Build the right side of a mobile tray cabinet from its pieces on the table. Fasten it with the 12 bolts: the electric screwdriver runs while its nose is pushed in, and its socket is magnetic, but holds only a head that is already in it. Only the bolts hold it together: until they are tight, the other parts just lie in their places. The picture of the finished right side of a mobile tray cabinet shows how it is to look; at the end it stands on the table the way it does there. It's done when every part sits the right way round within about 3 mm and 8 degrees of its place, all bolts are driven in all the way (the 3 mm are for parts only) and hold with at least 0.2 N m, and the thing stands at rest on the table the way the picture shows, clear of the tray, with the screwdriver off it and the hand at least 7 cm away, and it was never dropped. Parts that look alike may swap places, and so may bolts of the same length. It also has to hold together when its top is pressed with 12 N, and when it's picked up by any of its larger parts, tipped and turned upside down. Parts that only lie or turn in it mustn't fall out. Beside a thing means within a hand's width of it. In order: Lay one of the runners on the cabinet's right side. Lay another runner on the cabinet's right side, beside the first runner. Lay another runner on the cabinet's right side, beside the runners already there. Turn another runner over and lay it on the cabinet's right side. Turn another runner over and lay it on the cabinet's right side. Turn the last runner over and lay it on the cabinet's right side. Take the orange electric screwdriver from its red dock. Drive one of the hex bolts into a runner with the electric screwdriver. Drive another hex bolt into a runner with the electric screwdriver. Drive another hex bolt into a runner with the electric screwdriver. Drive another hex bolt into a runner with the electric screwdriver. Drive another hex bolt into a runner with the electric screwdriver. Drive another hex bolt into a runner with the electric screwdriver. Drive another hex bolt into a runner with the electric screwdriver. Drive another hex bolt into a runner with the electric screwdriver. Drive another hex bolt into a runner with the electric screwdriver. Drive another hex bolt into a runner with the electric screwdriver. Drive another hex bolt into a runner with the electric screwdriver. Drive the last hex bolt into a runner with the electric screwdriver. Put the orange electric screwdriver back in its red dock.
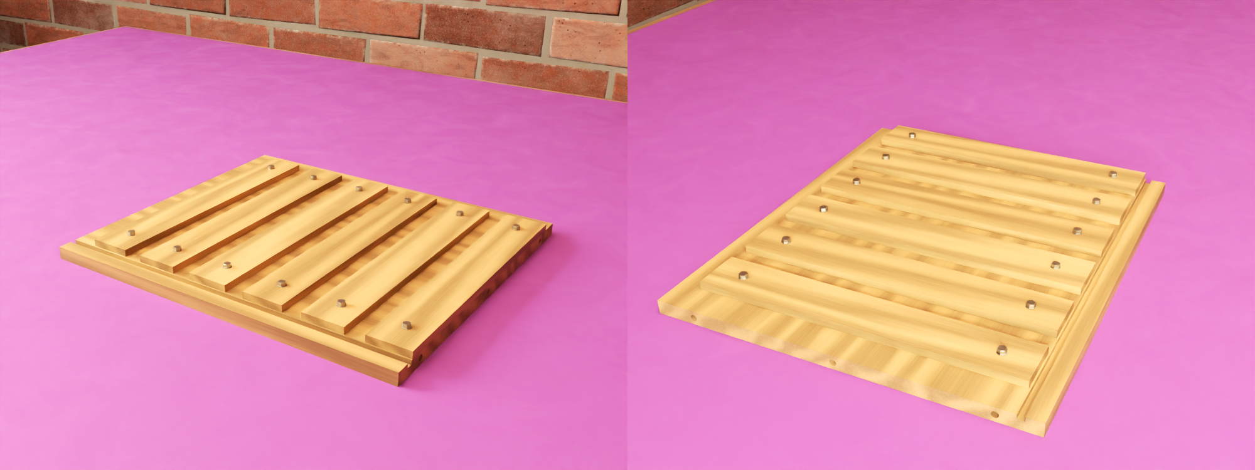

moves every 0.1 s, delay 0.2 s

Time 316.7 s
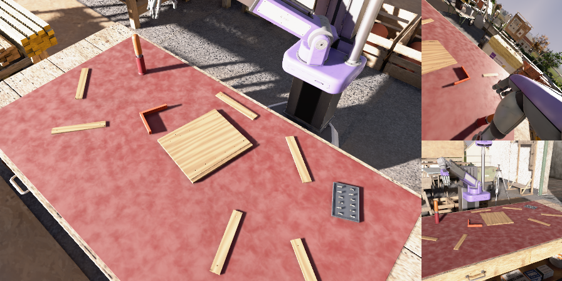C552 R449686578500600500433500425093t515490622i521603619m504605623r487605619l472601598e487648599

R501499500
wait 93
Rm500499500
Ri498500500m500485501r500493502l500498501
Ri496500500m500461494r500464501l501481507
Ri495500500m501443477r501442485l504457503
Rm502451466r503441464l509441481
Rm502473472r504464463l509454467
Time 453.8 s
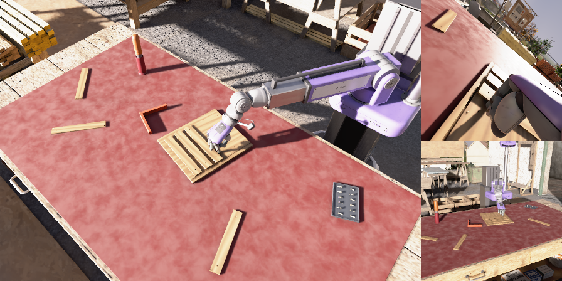C552 R507770452500600501420500440000t521544581i518549619m507536586r491531578l480532571e551720479

hold
R499500499
R499500499i499503501
R499500499i499505502
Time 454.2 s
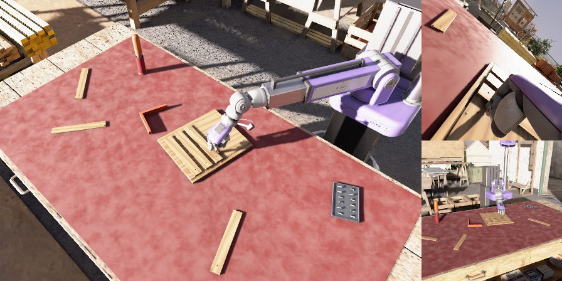C552 R506770451500600501420500440000t521544581i518548618m507536586r491531578l480532571e550720479

R499501499
Ri499504501
R499500500i500503501
hold
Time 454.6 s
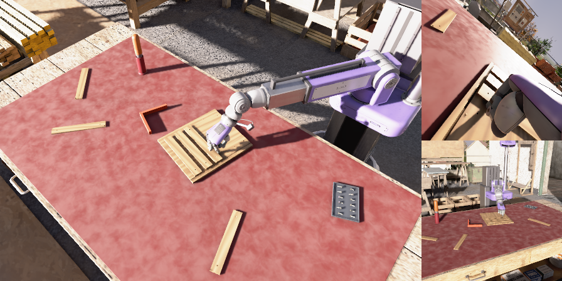C552 R506770451500600501420500440000t521544581i518548619m507536586r491531578l480532571e550720479

R500500500i499505502
Ri499503501
Ri499502501
Ri500501500
hold
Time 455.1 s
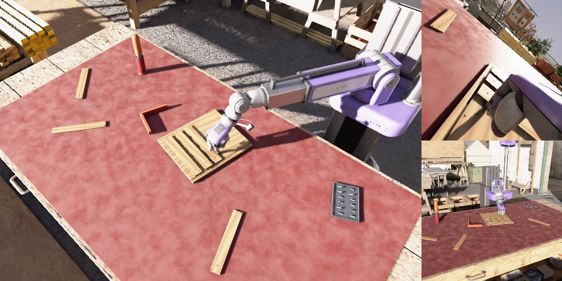C552 R506770451500600501420500440000t521545580i518549619m507536586r491531578l481532571e550720479

Ri500502500
Ri499504501
Ri499501501
R501500501
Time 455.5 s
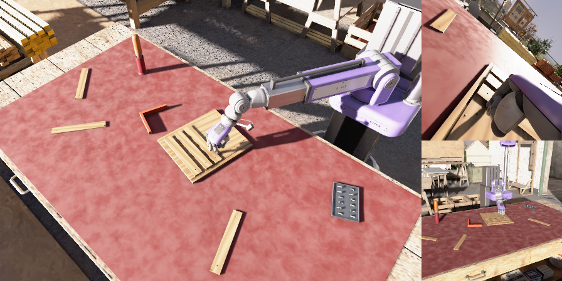C552 R506770451500600501420500440000t522545580i518550619m507536586r491531578l480532571e550720479

R501498502i499504501
R501495502i500500499
R501492501i500499499
R501487500i500499500
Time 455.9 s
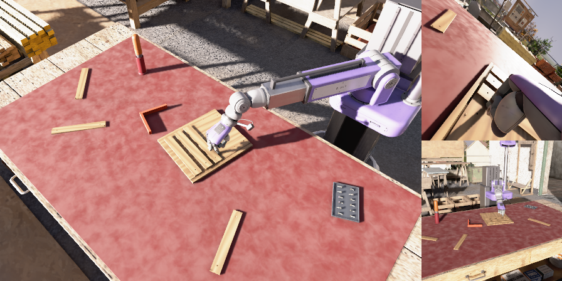C552 R506770451500600501420500440000t521545580i517552620m507536586r491531578l480532571e550720479

R501484500i500502501
R500487500i500500501
Ri500499500
hold
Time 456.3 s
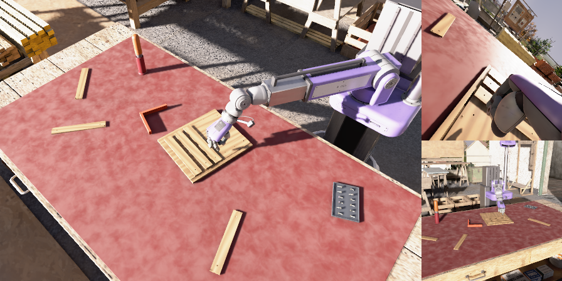C552 R506765451500600501420500440000t521545580i518551620m507536586r491531578l480532571e550716479

R501499500
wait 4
Ri500501500
Rt499499510i499512503
Rt497484532i498531504
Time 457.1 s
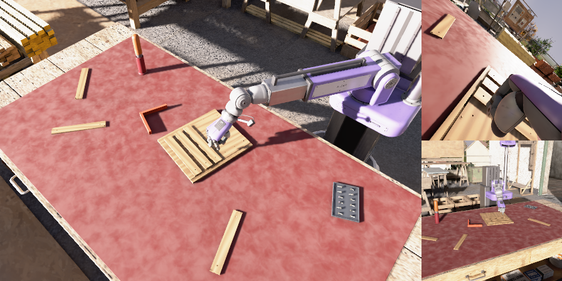C552 R506764451500600501420500440000t521545580i518550619m507536586r491531578l480532571e550715479

Rt495464539i498541501l501500500
Rt495454528i499538496
Rt497459511i500524495l501500500
Rt498477502l501500500
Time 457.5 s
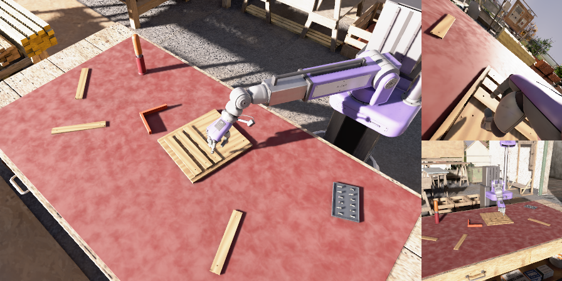C552 R506764451500600501420500440024t517522617i515587623m507536586r491531578l481532571e550715479

hold
hold
hold
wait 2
R500499501t501502500i500498501
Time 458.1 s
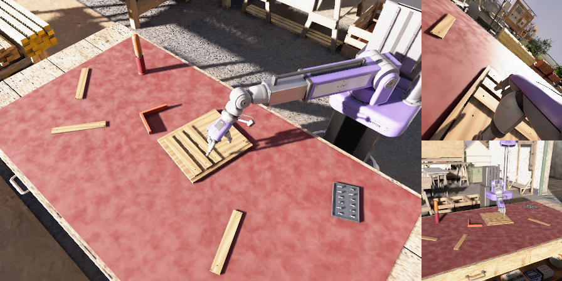C552 R506764451500600501420500440065t514490622i516603618m507536586r491531578l481532571e550715479

R498498502t501506500i500495502
R494496506t501509499i500492502
R487493513t500510499i500491502
R478491521500500499500t500509498i500491500
R468490528t500509493i500492496
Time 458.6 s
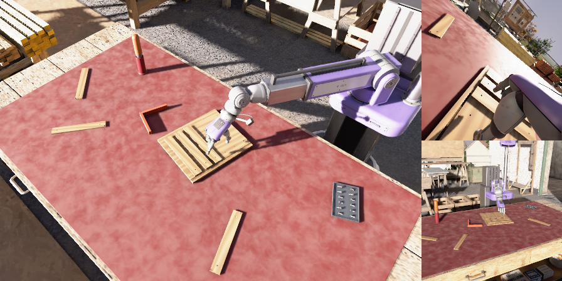C552 R504763453500600501420500440051t515500622i516595621m507536586r491531578l481532571e548714481

R463489532501500499500t500510487i500491490
R462488534t500510488i500491487
R463488535501500499500t500505492i500496493
R463489536t501505496i501496493
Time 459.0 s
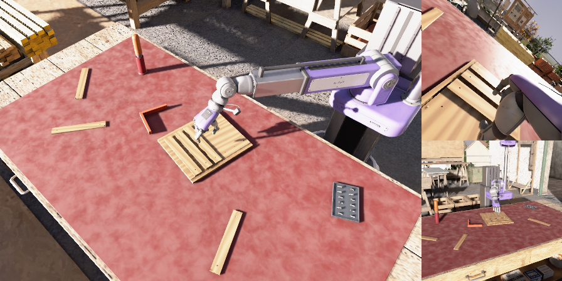C552 R490759465501600502420502440031t516513610i516583612m507536586r491531578l481532571e534710490

R465490534t500503499i500497499
R469491529501500500500t500507499i501492498m500499497r500499496l501500497
R475492523t500510498i501490497m500498496l502499496
R483494515t501508498i501493497m500498496r500499496
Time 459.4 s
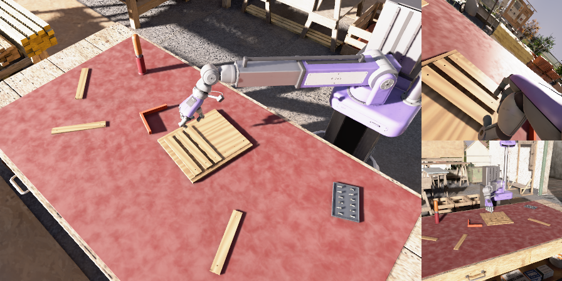C552 R477756477502600502420503440025t516518607i516578607m507536586r491531578l481532571e522707498

R490496509500500500500t500496500i499505499m500501503r500501503l500501502
R496498504m500501503r500501503l500501502
Rm499501503r500501503l500501502
Ri500502500m499501501l500500502
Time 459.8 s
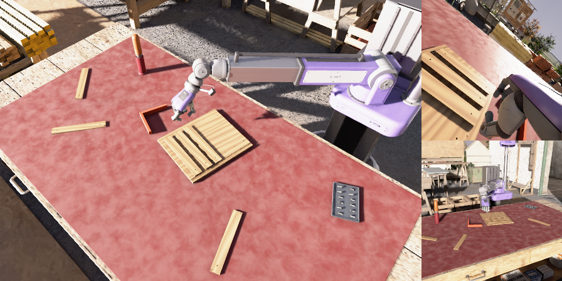C552 R471754482503600502420504440018t516522606i517575605m507535585r491531576l482532569e514705503

Rm500501501
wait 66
R500498500
R500497499
R501496499
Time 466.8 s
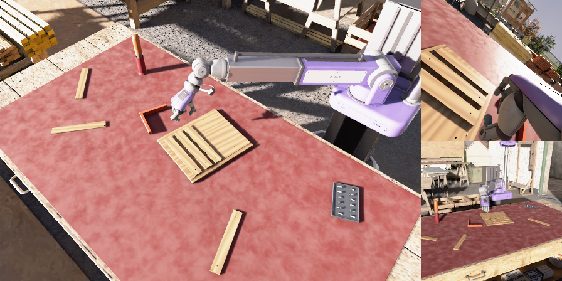C552 R471754482503600502420504440024t516518606i516578605m506536587r491532578l481532571e514705504

R501494500
R501491500
R501489500
R501490500
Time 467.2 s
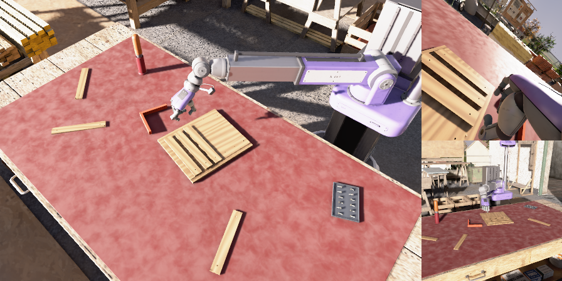C552 R471752482503600502420504440024t516518606i516578605m506536587r491532578l481532571e514703503

R501492501
R501495501
R501497500
hold
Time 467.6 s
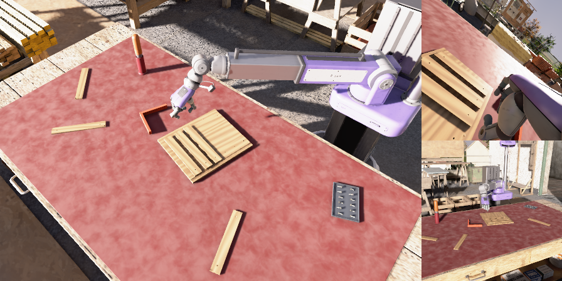C552 R471749482503600502420504440024t516518606i516578605m506536587r491532578l481532571e514701503

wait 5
B500499500
B500495500
B500489500
B500483501
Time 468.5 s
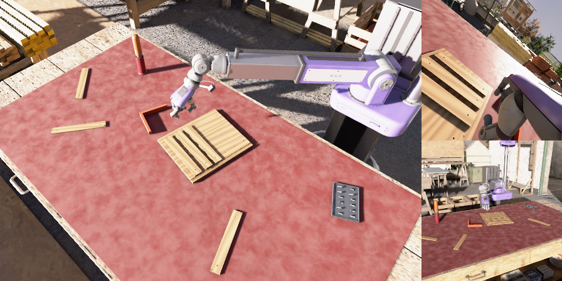C552 R471749482503600502420504440024t516518606i516578605m506536587r491532578l481532571e514701503

B500476501
B501470501
B501464501
B501458502
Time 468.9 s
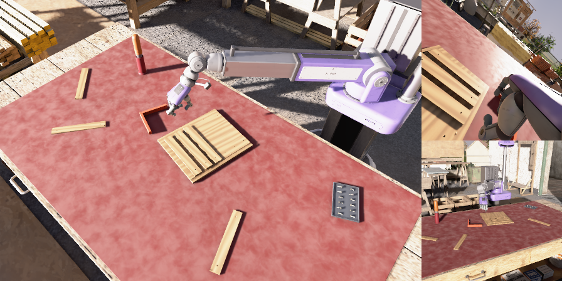C552 R466749486503600503420504440024t516518606i516578605m506536587r491532578l481532571e509701508

B500452502
B500448502
B501444502
B501439502
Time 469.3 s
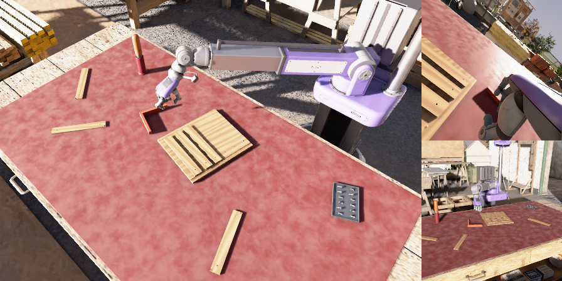C552 R450749499503600503420504439024t516518606i516578605m506536587r491532578l481532571e491701522

B501436502
B501433502
B501431503
B501429503
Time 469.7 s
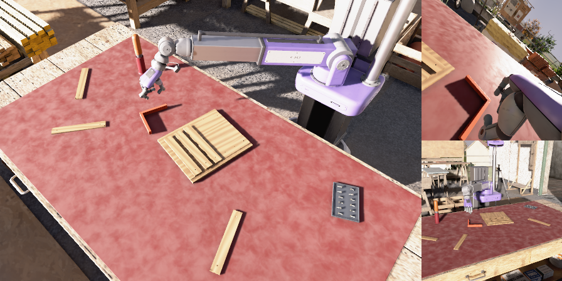C552 R433749513503600503421504439024t516518606i516578605m506536587r491532578l481532571e476701535

B502427502
B502427502
B501427503
B501427503
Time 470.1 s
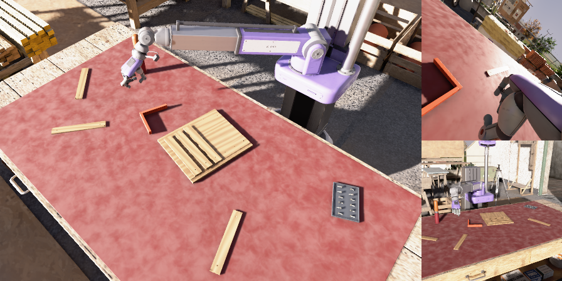C552 R406749534503600502421504438024t516518606i516578605m506536587r491532578l481532571e446701558

B501429503
B501430503
B501432502
B501436502
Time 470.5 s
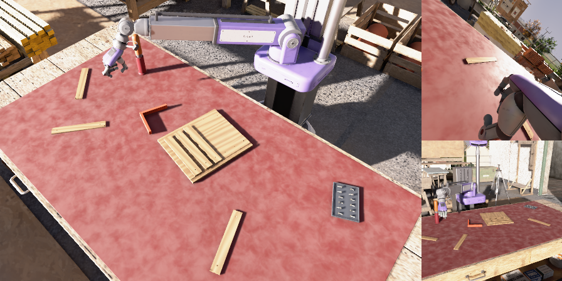C552 R386749549503600503422504438024t516518606i516578605m506536587r491532578l481532571e428701572

B501438502
B501443502
B501447502
B500453502
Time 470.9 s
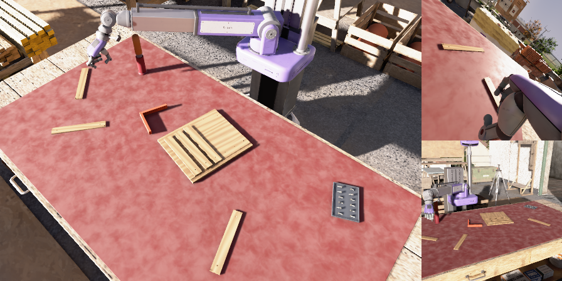C552 R361749568503600503422504437024t516518606i516578605m506536587r491532578l481532571e402701593

B500457501
B501462501
B501468501
B500474501
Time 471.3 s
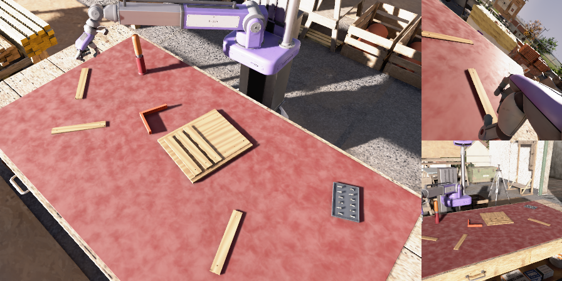C552 R346749580503600503423504437024t516518606i516578605m506536587r491532578l481532571e387701604

B500481501
B500487501
hold
B500498500
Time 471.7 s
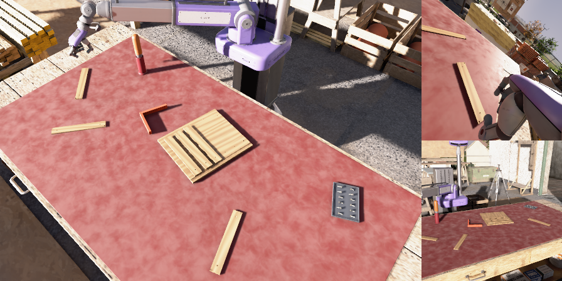C552 R338749586503600502423504437024t516518606i516578605m506536587r491532578l481532571e380701609

hold
B500498500
B500497500
B500496500
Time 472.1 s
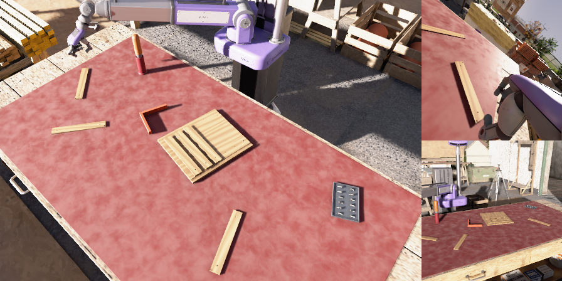C552 R338749586503600503423504437024t516518606i516578605m506536587r491532578l481532571e380701609

B500495500
B500494500
B500493500
B500492501
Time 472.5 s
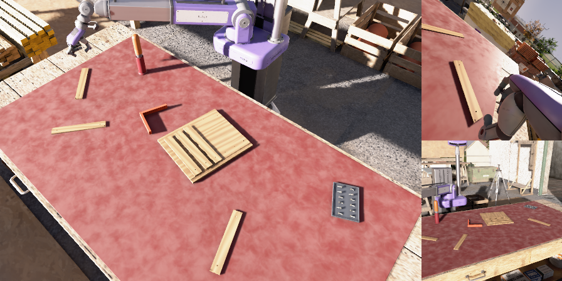C552 R336749587503600503423504437024t516518606i516578605m506536587r491532578l481532571e378701610

B500492501
B501491500
B501490500
B500490500
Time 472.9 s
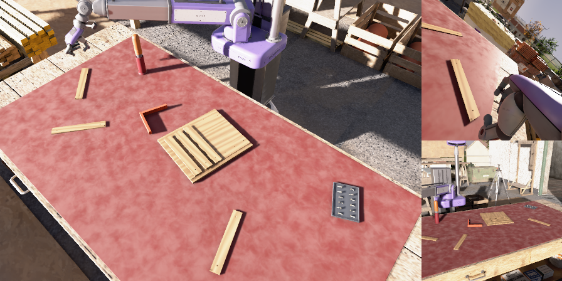C552 R334749589503600503423504436024t516518606i516578605m506536587r491532578l481532571e376701612

B500490500
B500489501
B500489501
B500489500
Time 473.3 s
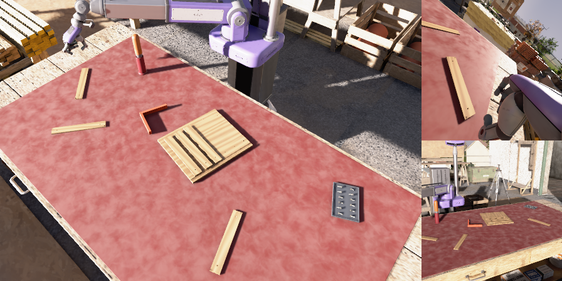C552 R330749592503600503423504436024t516518606i516578605m506536587r491532578l481532571e372701615

B500489500
B500490501
B500490501
B500490500
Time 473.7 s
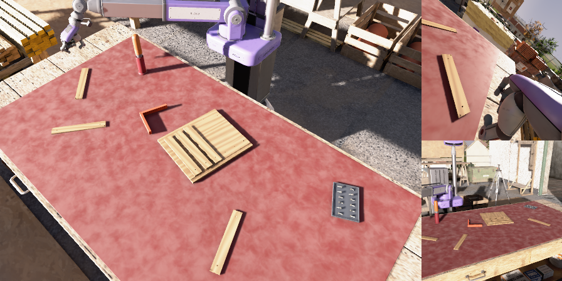C552 R327749594503600503423504436024t516518606i516578605m506536587r491532578l481532571e369701618

B500491500
B500492500
B500492500
B500493500
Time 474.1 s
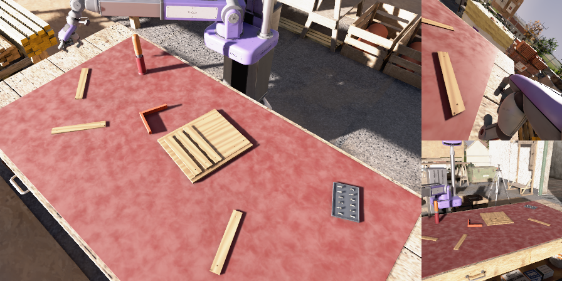C552 R324749597503600503423504436024t516518606i516578605m506536587r491532578l481532571e366701620

B500493500
B500494500
B500496501
B501497501
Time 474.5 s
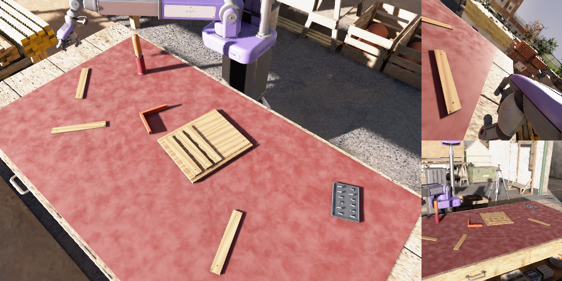C552 R321749599503600503423504436024t516518606i516578605m506536587r491532578l481532571e363701622

B501497500
hold
hold
hold
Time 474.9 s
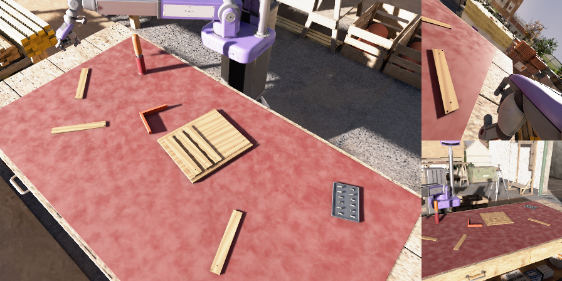C552 R320749599503600503423504436024t516518606i516578605m506536587r491532578l481532571e362701623

hold
hold
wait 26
B496500500
B483501500
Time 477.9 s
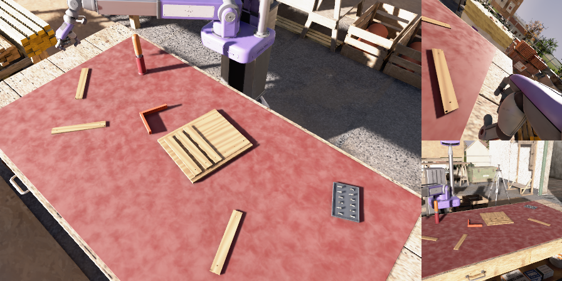C552 R320749599503600503423504436024t516518606i516578605m506536587r491532578l481532571e362701623

B468502500
B459502500
B459502500
B468501500
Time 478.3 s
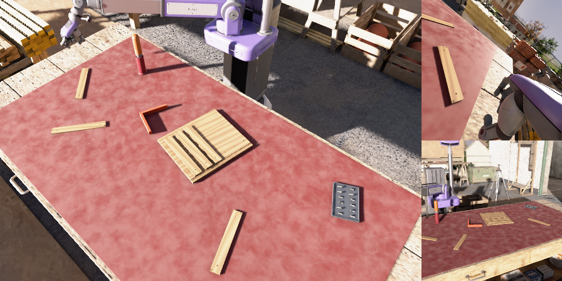C552 R326749606503600503423504436024t516518606i516578605m506536587r491532578l481532571e367701628

B485500500
B496497500
B500490500
B499481500
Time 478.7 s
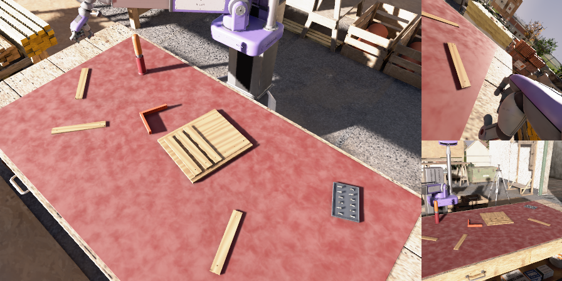C552 R333749615503600503423504436024t516518606i516578605m506536587r491532578l481532571e375701638

B499473499
B498465499
B498458500
B498452500
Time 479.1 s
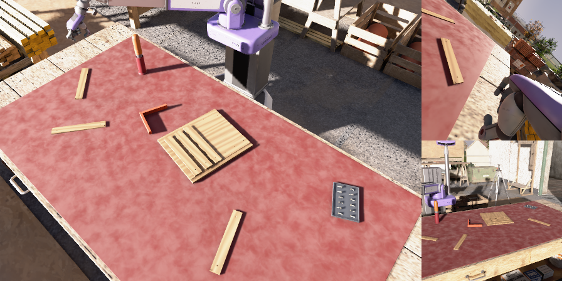C552 R324749622503600503423504436024t516518606i516578605m506536587r491532578l481532571e366701646

B498446499
B497441499
B497437499
B497432499
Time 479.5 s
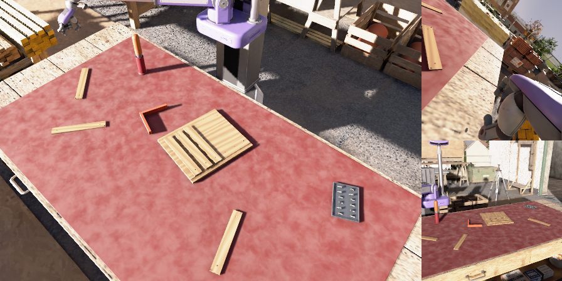C552 R307749638503600503423504436024t516518606i516578605m506536587r491532578l481532571e349701661

B496430499
B496430499
B497429499
B497429500
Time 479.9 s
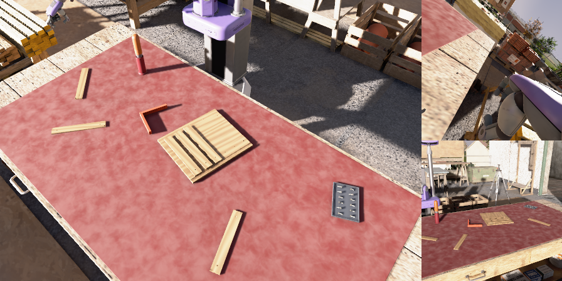C552 R285749659503600503423504437024t516518606i516578605m506536587r491532578l481532571e327701682

B496432500
B496434499
B497437499
B498442499
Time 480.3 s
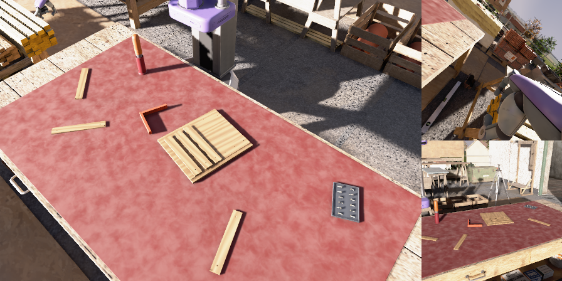C552 R262749679503600503423504437024t516518606i516578605m506536587r491532578l481532571e305701702

B498447499
B497454500
B498460500
B498467499
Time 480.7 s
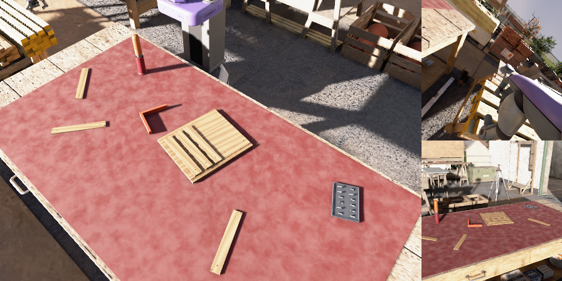C552 R247749694503600502423504437024t516518606i516578605m506536587r491532578l481532571e291701715

B499475499
B499483500
B500491500
B505497500
